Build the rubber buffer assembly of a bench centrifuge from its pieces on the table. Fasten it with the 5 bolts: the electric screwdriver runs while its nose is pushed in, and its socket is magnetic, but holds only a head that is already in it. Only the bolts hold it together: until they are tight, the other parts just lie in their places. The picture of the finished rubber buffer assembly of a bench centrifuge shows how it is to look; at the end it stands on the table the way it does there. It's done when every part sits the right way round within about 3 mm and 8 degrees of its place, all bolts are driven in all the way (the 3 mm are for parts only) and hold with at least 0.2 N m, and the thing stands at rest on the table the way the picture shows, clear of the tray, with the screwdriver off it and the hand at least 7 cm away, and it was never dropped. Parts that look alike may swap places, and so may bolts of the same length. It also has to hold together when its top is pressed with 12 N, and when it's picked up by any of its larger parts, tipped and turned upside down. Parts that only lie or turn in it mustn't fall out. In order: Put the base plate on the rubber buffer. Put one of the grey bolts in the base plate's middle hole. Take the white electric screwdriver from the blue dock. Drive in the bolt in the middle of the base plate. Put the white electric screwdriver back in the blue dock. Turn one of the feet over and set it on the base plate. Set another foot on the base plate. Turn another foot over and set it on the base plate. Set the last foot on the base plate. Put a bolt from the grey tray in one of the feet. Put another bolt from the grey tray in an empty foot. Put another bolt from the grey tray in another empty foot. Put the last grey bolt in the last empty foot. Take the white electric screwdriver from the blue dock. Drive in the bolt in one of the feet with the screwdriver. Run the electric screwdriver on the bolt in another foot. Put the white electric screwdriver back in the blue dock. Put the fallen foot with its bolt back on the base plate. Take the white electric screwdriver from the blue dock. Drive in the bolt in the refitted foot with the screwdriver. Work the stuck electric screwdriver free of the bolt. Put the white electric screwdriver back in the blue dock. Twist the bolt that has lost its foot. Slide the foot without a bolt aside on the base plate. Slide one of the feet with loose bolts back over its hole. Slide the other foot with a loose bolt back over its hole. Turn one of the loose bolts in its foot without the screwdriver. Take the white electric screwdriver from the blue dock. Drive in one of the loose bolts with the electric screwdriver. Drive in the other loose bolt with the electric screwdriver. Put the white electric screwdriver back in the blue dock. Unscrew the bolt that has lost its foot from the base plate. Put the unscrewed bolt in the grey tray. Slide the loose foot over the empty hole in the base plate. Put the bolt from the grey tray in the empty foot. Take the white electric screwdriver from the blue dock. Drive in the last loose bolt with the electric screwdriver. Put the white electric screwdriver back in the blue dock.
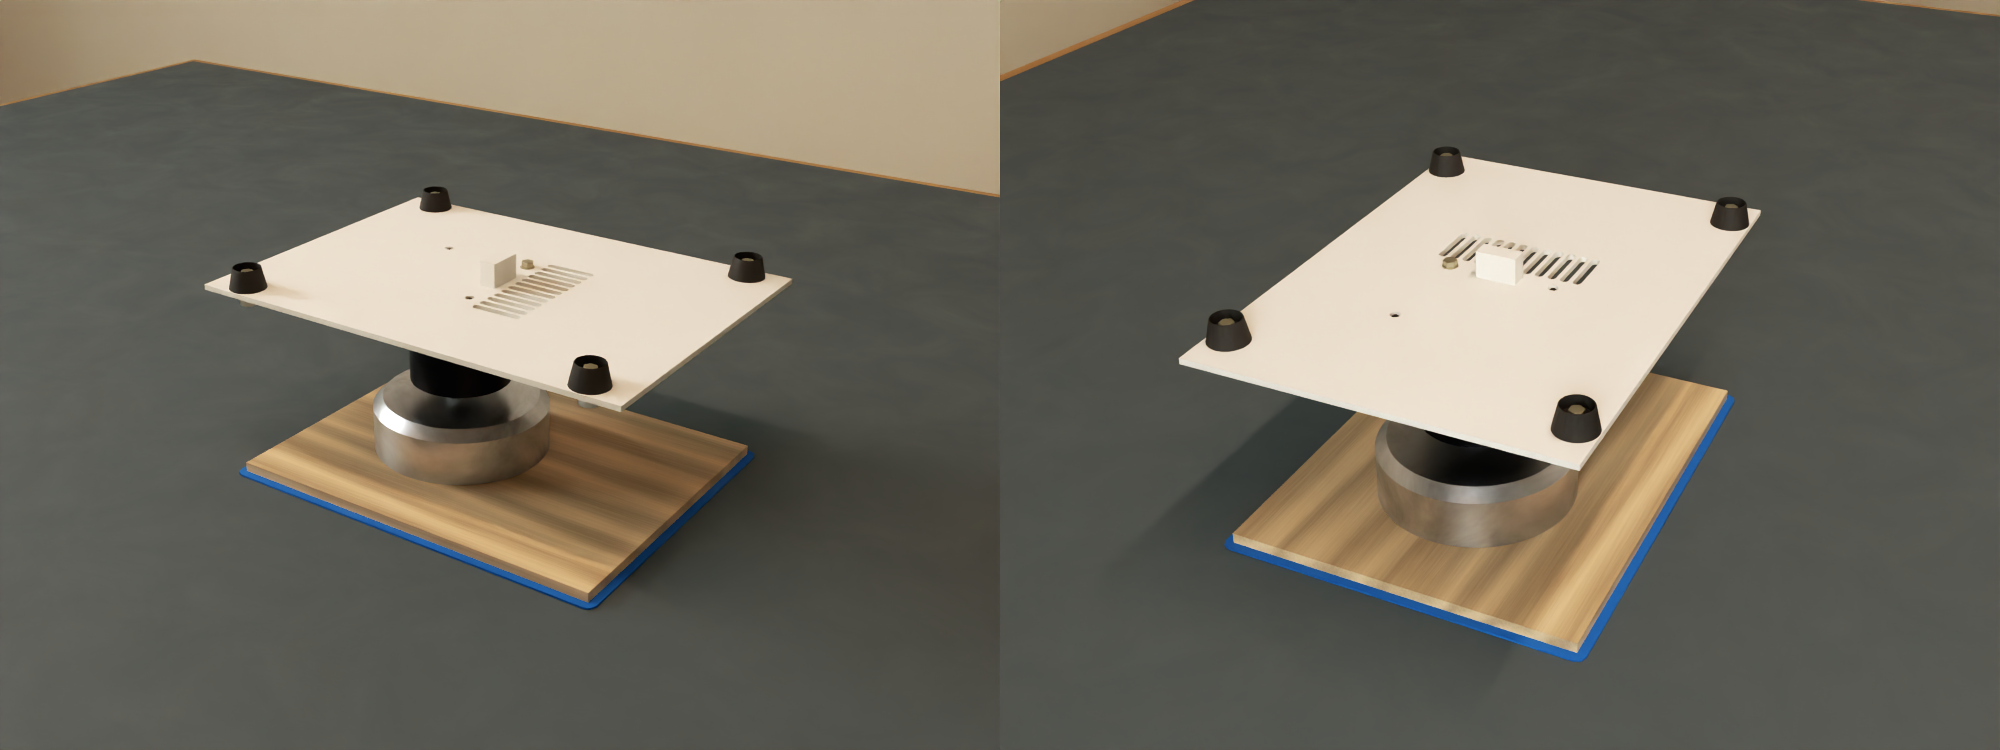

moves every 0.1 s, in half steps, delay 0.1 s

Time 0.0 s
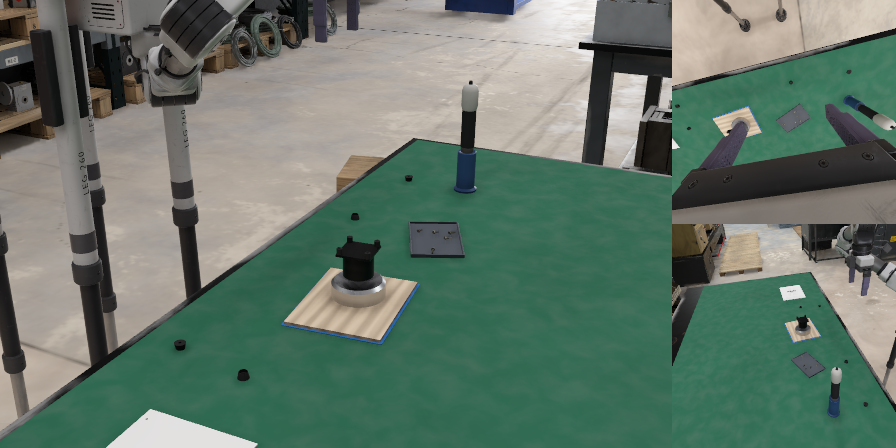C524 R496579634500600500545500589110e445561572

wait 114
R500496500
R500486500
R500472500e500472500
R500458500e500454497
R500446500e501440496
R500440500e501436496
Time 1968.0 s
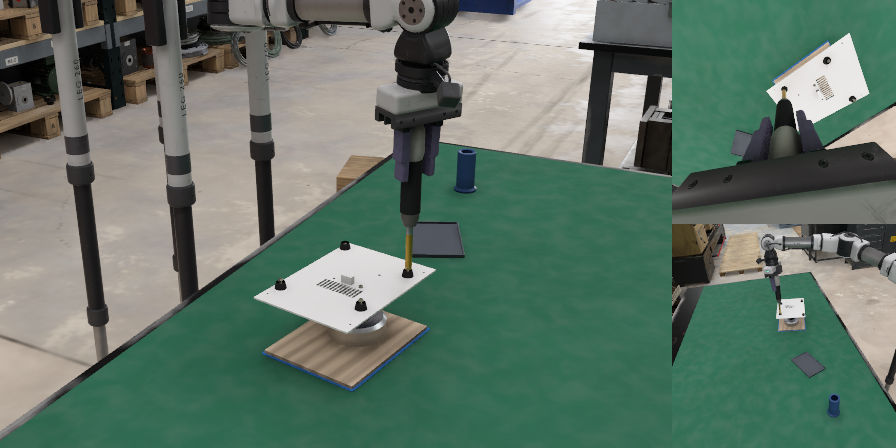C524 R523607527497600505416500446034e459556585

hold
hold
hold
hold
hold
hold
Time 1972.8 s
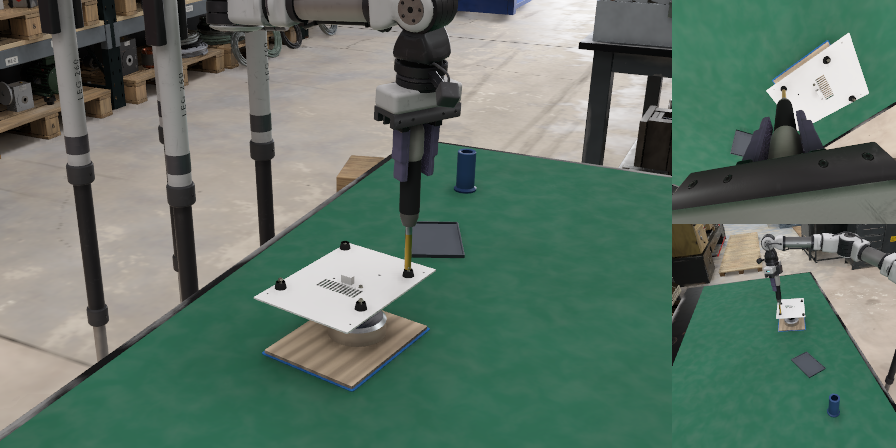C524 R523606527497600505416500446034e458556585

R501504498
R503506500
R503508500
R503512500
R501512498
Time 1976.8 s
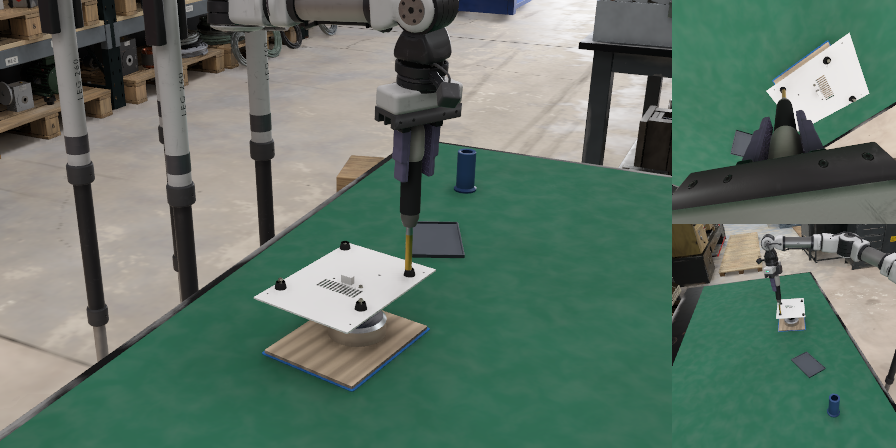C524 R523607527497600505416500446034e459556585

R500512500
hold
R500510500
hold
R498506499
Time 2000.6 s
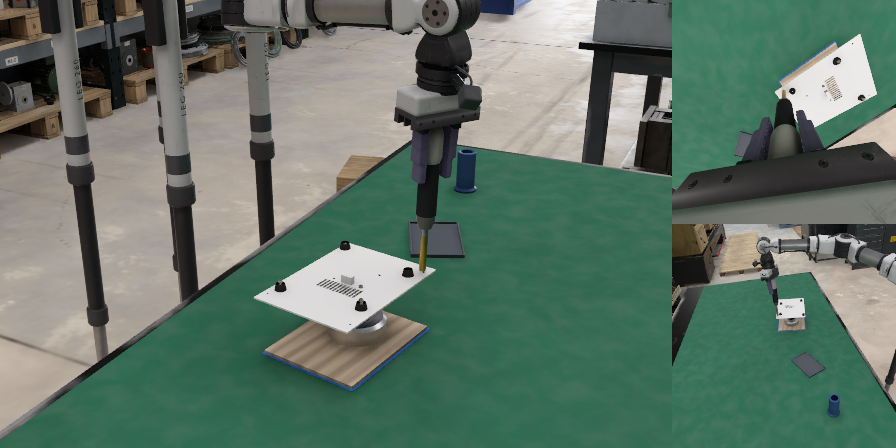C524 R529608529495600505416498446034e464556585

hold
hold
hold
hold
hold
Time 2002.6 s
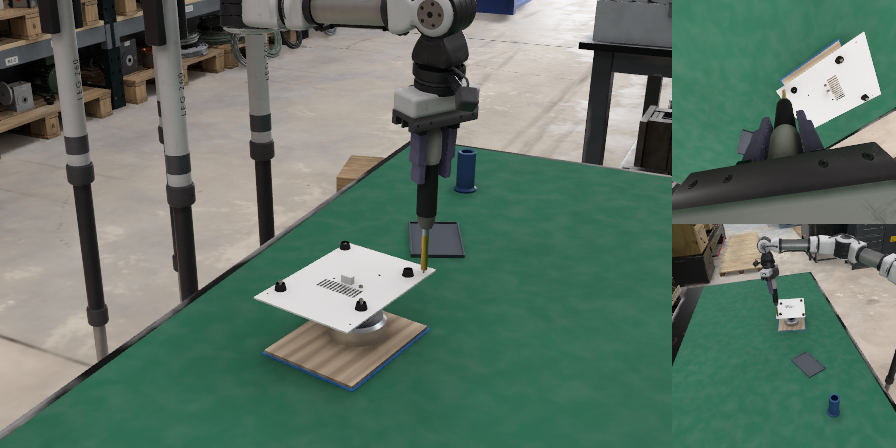C524 R529608529497600506416501446034e463557585

hold
hold
hold
hold
hold
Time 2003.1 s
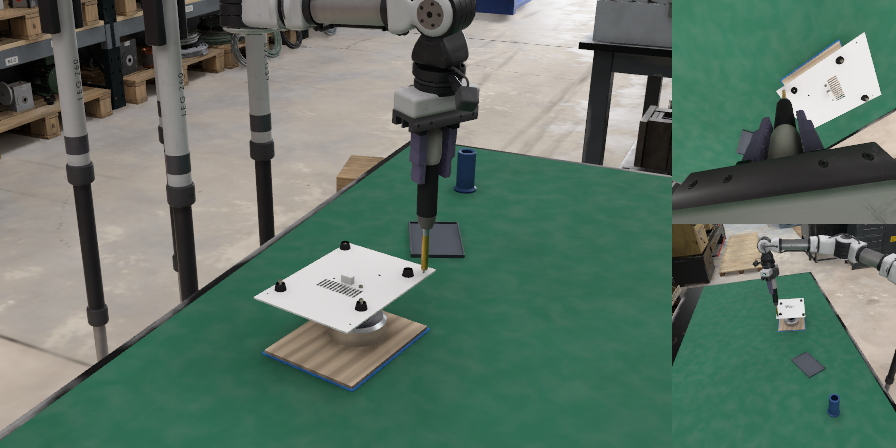C524 R529608529498600507416501446034e463557585

hold
hold
hold
hold
hold
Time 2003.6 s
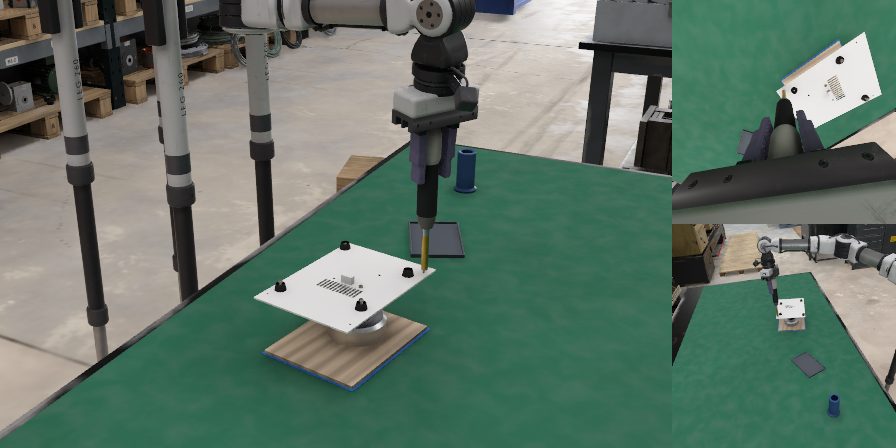C524 R529608529498600507416501446034e463557585

R502502501
R503498500
R504498501
R504498501
R503498502
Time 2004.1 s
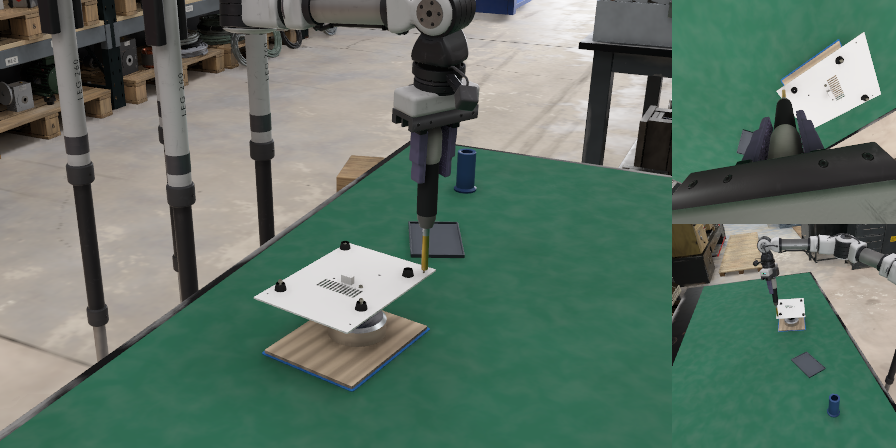C524 R529608529498600507416502446034e464557585

hold
hold
hold
hold
hold
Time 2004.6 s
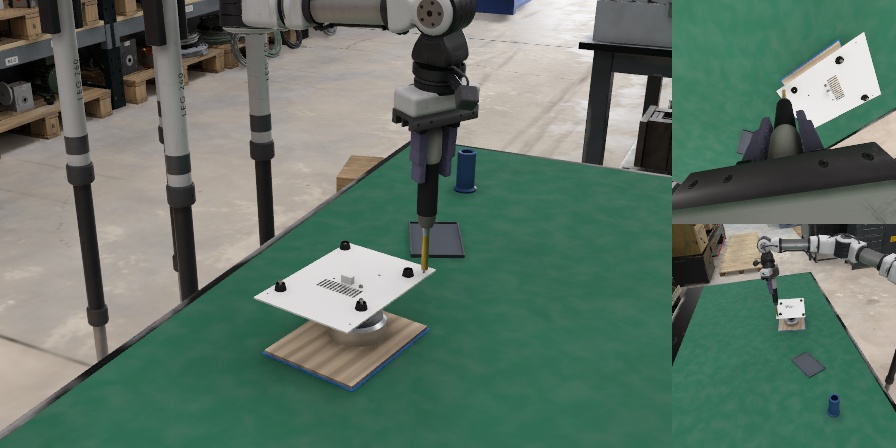C524 R529608529498600507416501446034e463557585

hold
hold
hold
hold
hold
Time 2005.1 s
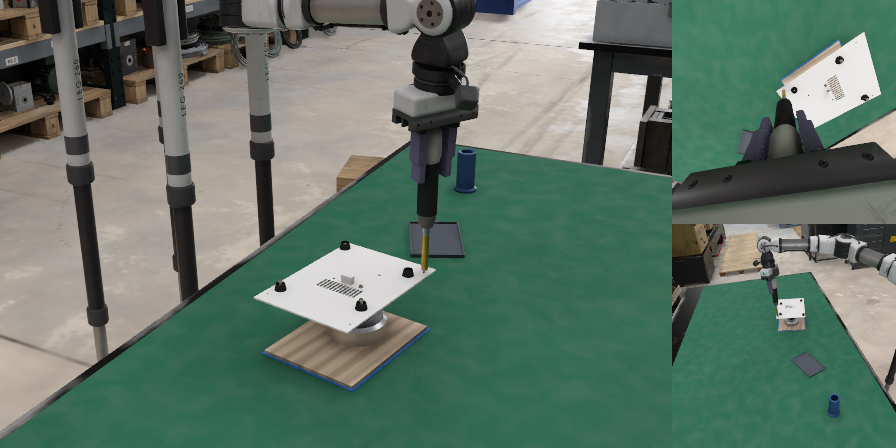C524 R529608529498600507416502446034e463557585

hold
hold
hold
hold
hold
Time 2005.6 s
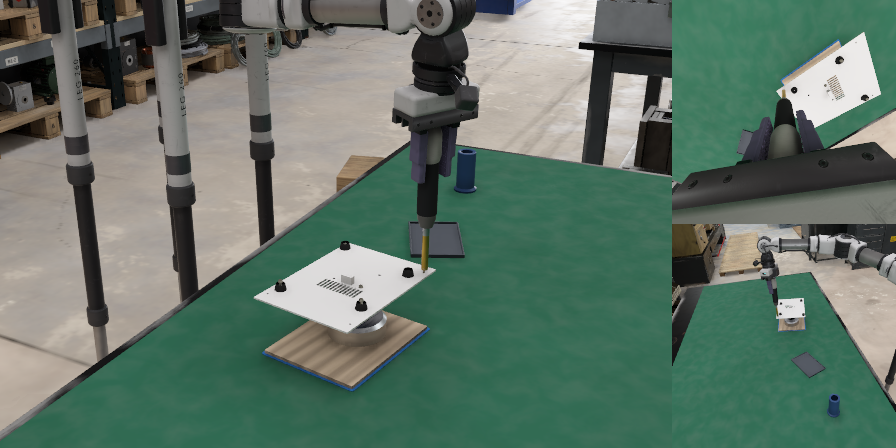C524 R529608529497600506416501446034e463557585

hold
hold
hold
hold
hold
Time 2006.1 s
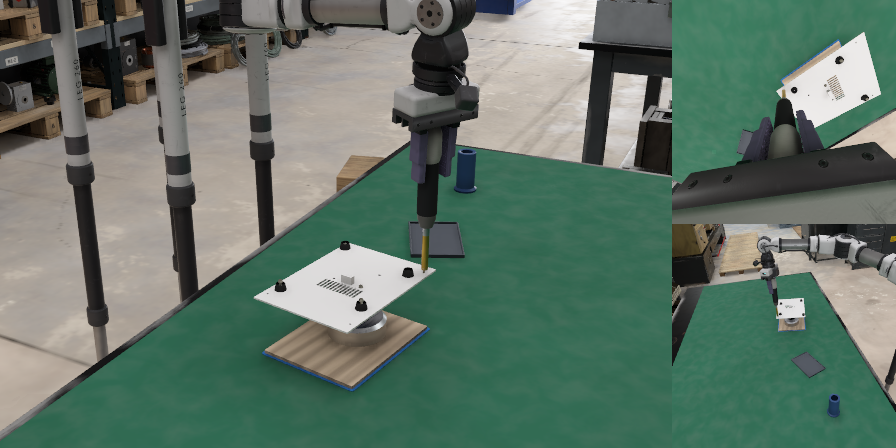C524 R529608529498600507416502446034e463557585

hold
hold
hold
hold
hold
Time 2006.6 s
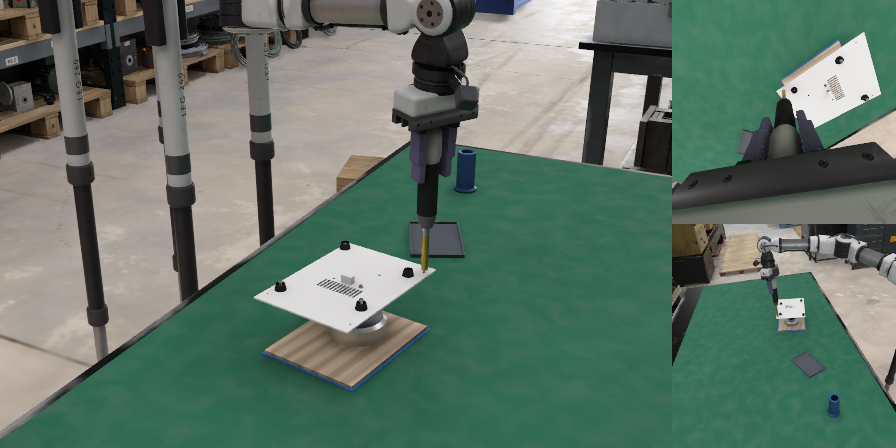C524 R529608529498600507416502446034e463557585

hold
hold
hold
hold
hold
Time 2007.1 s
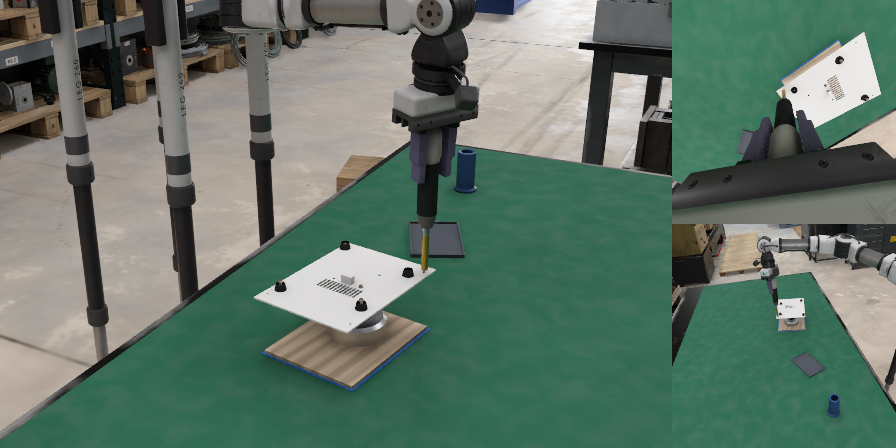C524 R529608529498600507416502446034e463557585

hold
hold
hold
hold
hold
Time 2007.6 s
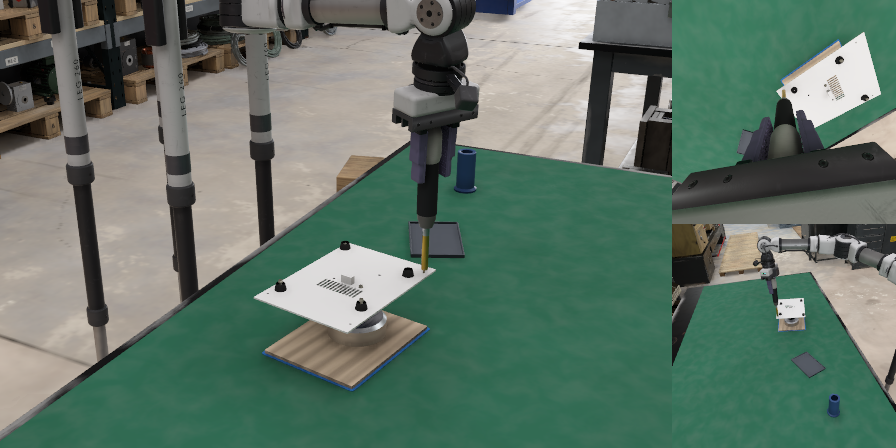C524 R529608529498600507416502446034e463557585

hold
hold
hold
hold
hold
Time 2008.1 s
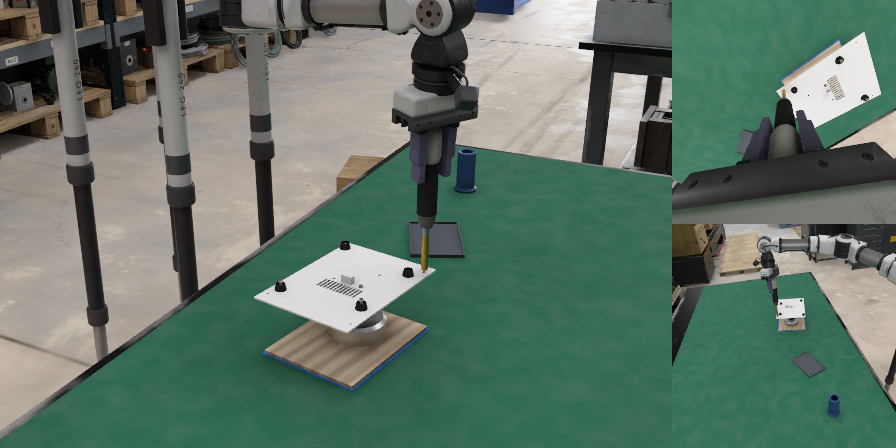C524 R529608529498600507416502446034e463557585

hold
hold
hold
hold
hold
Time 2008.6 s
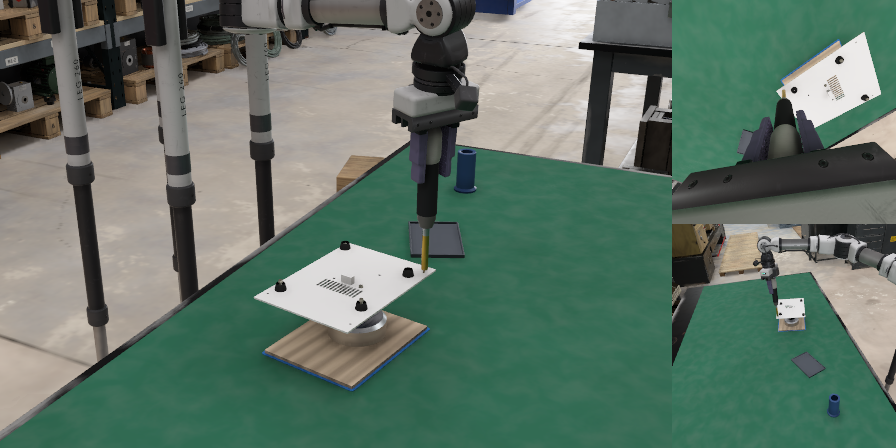C524 R529608529498600507416502446034e463557585

hold
hold
hold
hold
hold
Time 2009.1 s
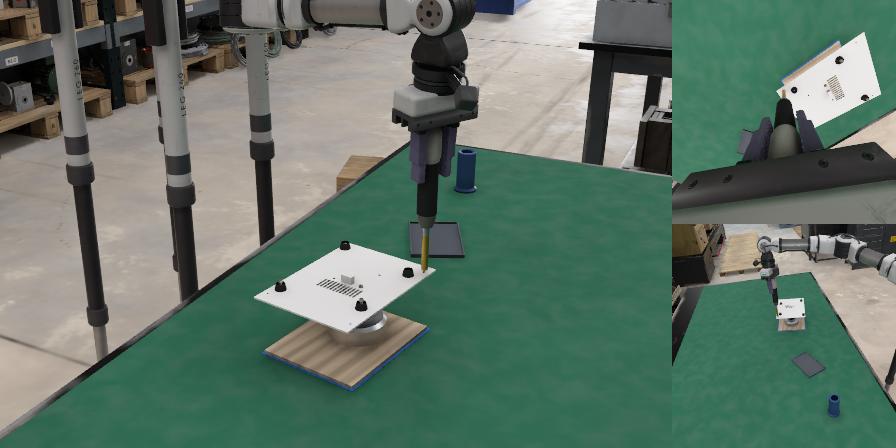C524 R529608529498600507416502446034e463557585

hold
hold
hold
hold
hold
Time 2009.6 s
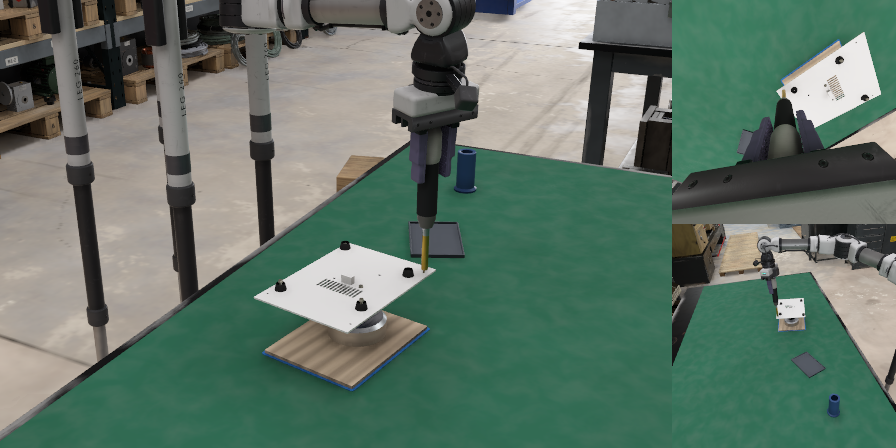C524 R529608529498600507416502446034e463557585

hold
hold
hold
R502500501
R503498500
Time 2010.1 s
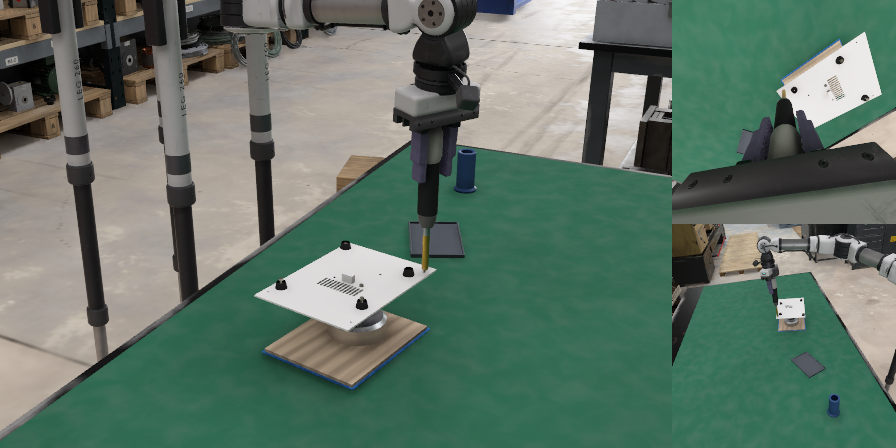C524 R529608529498600507416502446034e463557585

hold
hold
hold
hold
hold
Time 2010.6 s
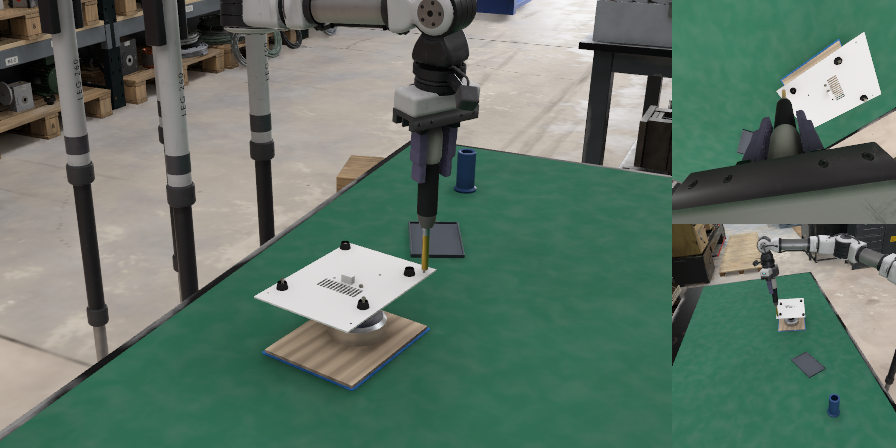C524 R529608529497600507416502446034e464557585

hold
hold
hold
hold
R501496498
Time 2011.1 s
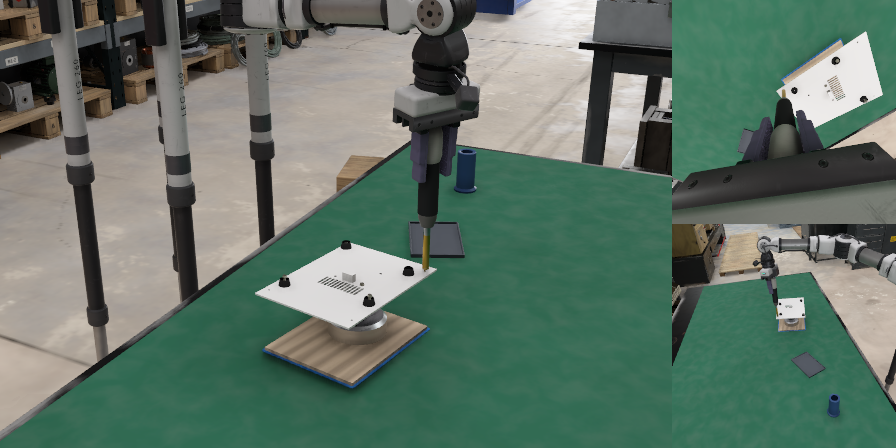C524 R529607529498600507416502446034e464557585

R501494498
hold
R503492500
R503490500
R500498500500500500500
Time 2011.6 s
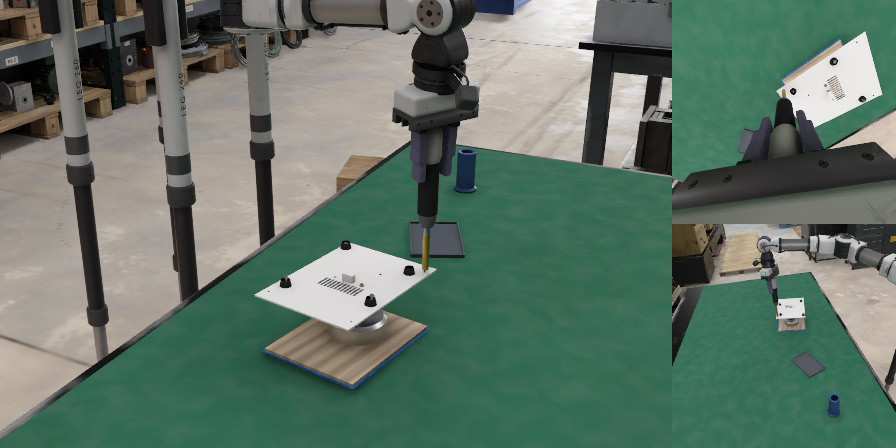C524 R529607529498600508416502446034e463557585

R502498501496500502500
hold
hold
hold
hold
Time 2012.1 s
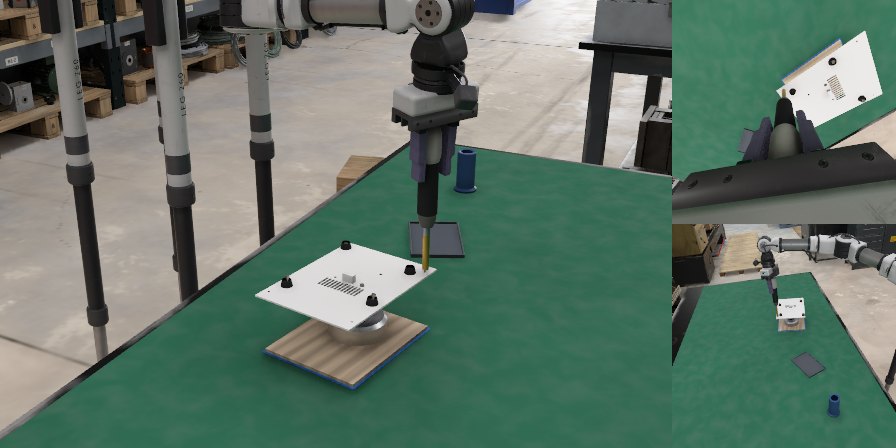C524 R530607529498600507416502446034e464557585

hold
hold
hold
hold
R501502498
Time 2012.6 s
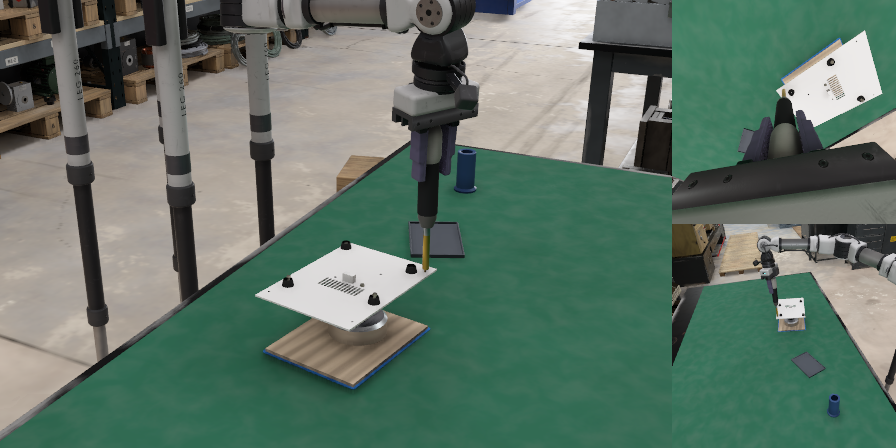C524 R529607529498600508416502446034e464557585

R503502500493500502537
R503502500
hold
hold
hold
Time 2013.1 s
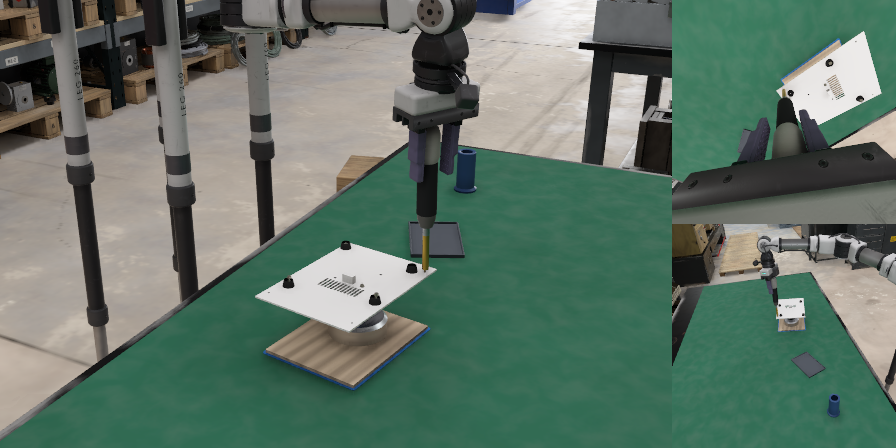C524 R530607529498600506416501446057e463556585

hold
hold
hold
hold
hold
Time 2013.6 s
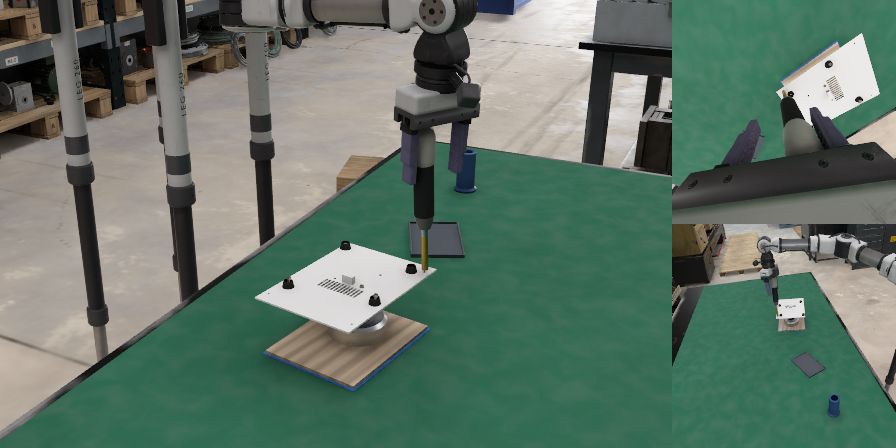C524 R530607529497600505416500446070e463556585

hold
hold
hold
hold
hold
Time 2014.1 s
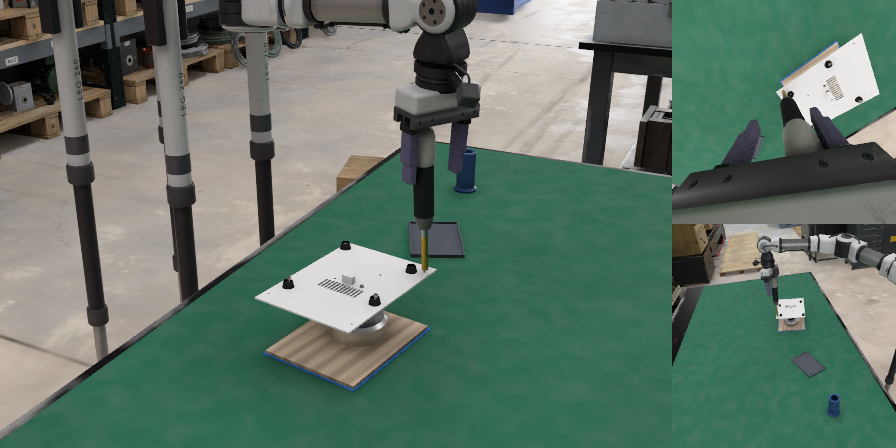C524 R530607529497600505416500446070e463556585

hold
hold
R500496500
R499492502498500499500
R498486503497500498500
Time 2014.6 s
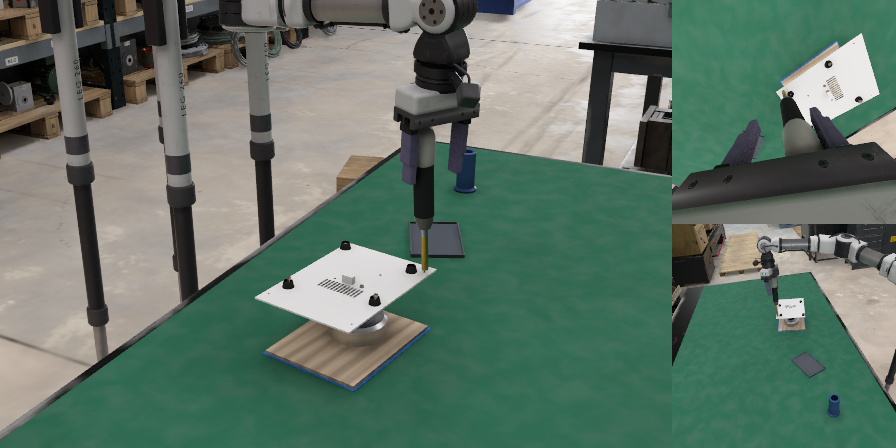C524 R530607529497600505416500446070e463556585

R496484505497500498500
R495482504495500496500
R496482505495500496500
R496484502
R499488502498500499500
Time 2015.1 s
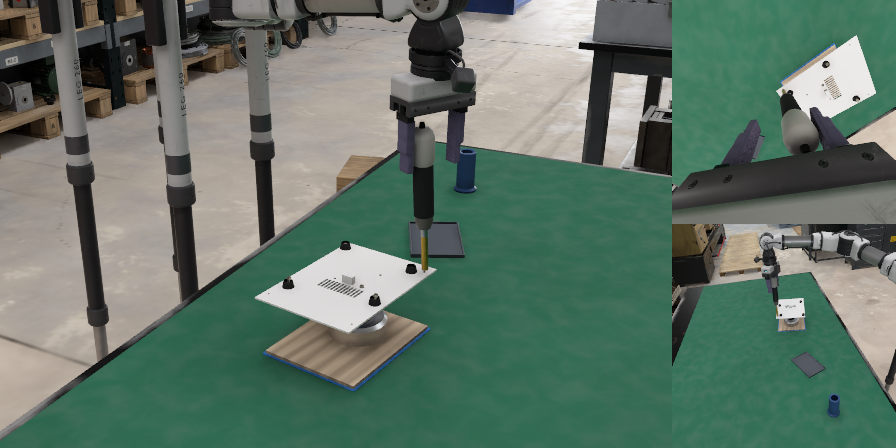C524 R529603530500600501416500446070e458554585

R500494503
hold
R500500500
hold
hold
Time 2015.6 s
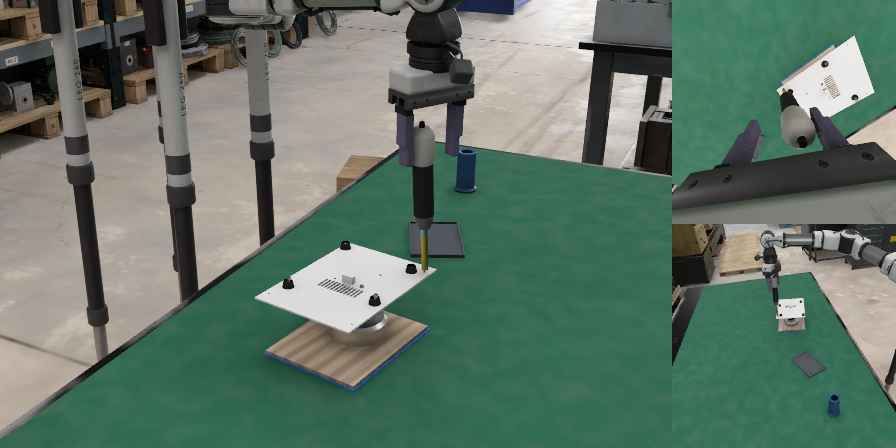C524 R529602530500600501416500446070e458553585

hold
hold
hold
hold
hold
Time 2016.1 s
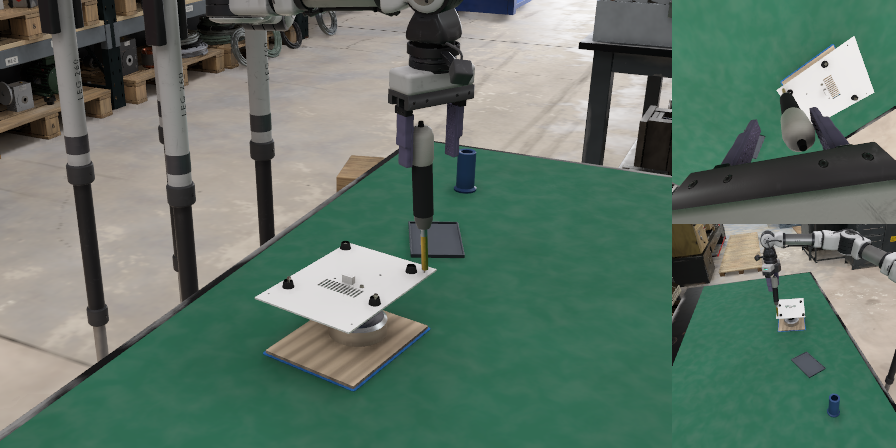C524 R529602530500600501416500446070e458553585

hold
hold
hold
hold
hold
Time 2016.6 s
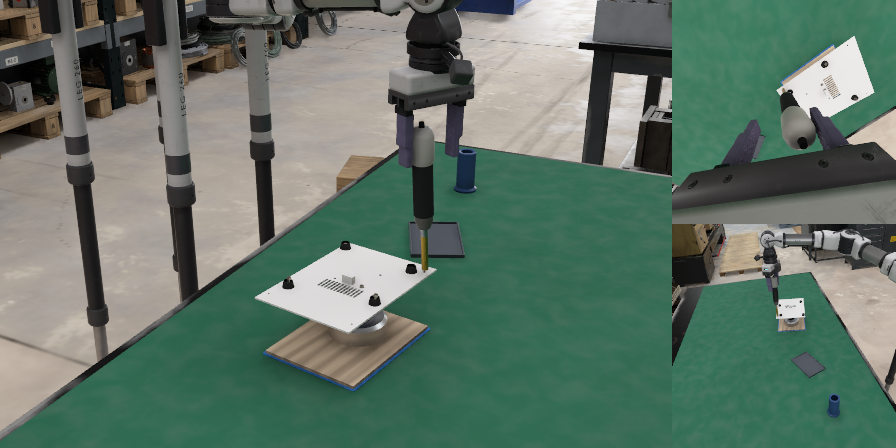C524 R529602530500600501416500446070e458553585

hold
hold
hold
hold
hold
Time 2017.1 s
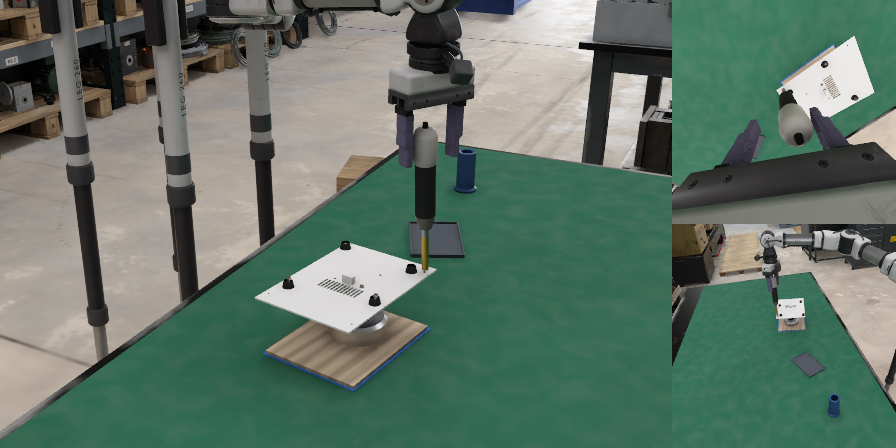C524 R529602530500600501416500446070e458553585

hold
hold
hold
hold
hold
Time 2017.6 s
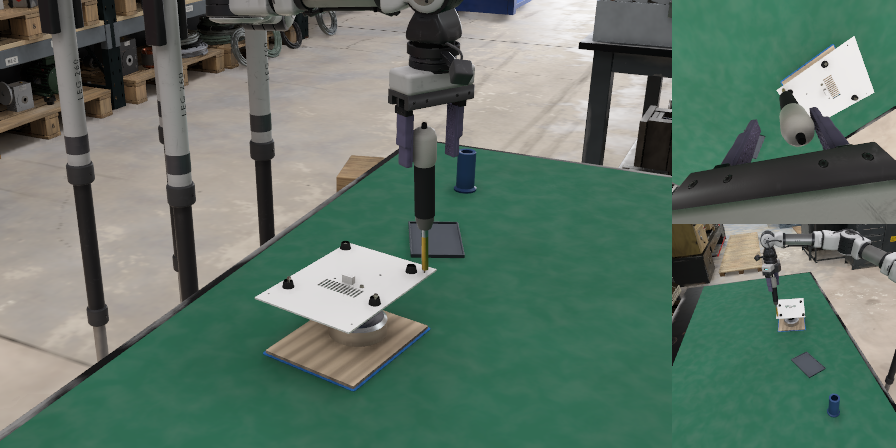C524 R529602530500600501416500446070e458553585

hold
hold
hold
hold
hold
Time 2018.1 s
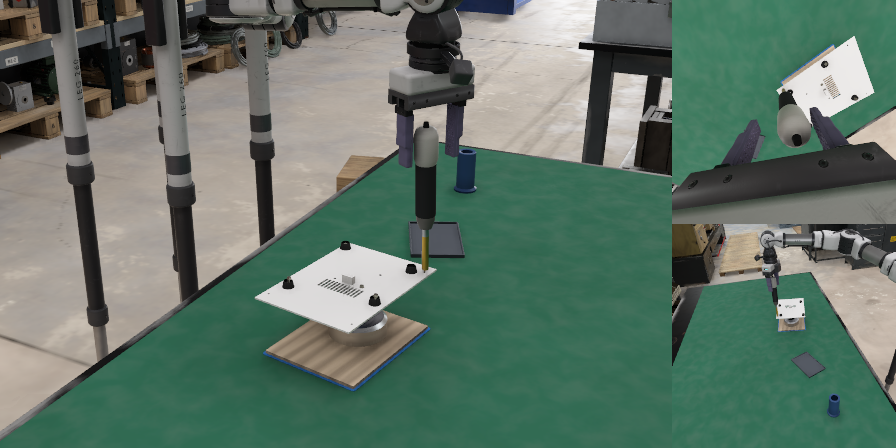C524 R529602530500600501416500446070e458553585

hold
hold
hold
hold
hold
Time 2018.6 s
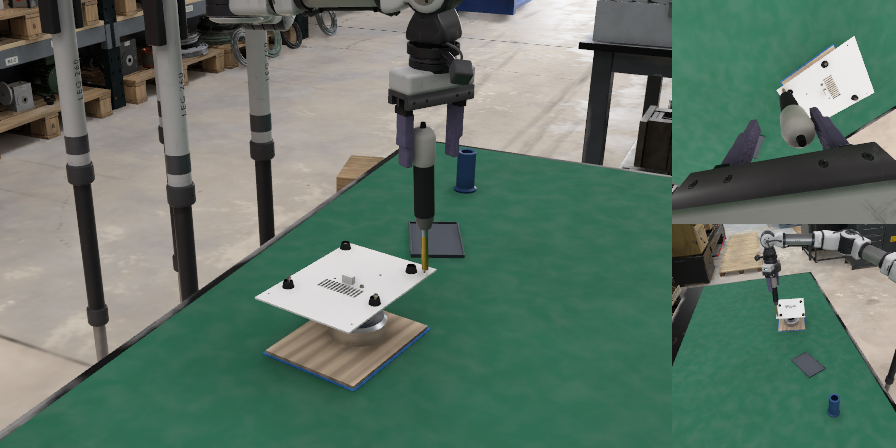C524 R529602530500600501416500446070e458553585

hold
hold
hold
hold
hold
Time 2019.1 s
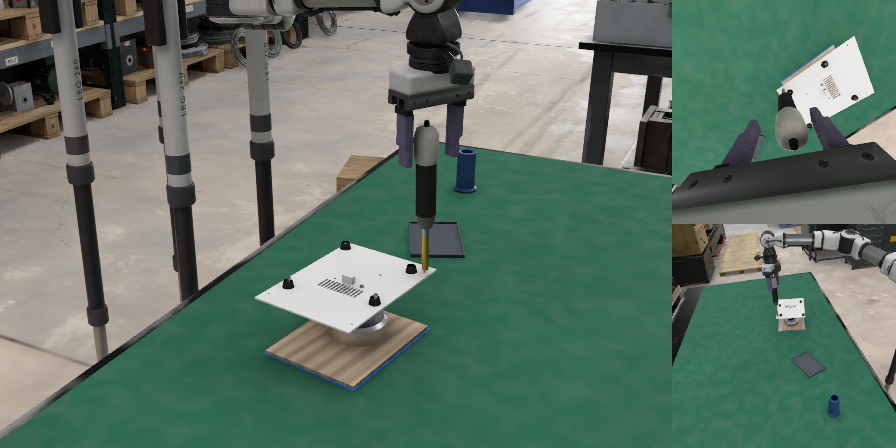C524 R529602530500600501416500446070e458553585

hold
hold
hold
hold
hold
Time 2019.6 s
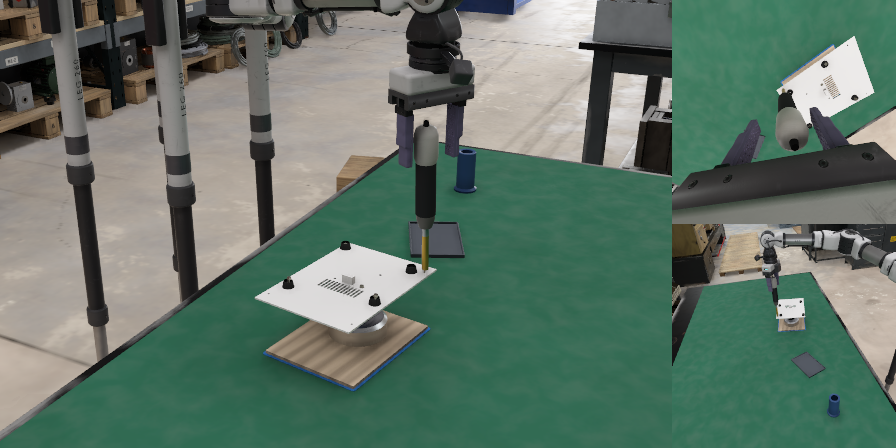C524 R529602530500600501416500446070e458553585

hold
hold
hold
hold
hold
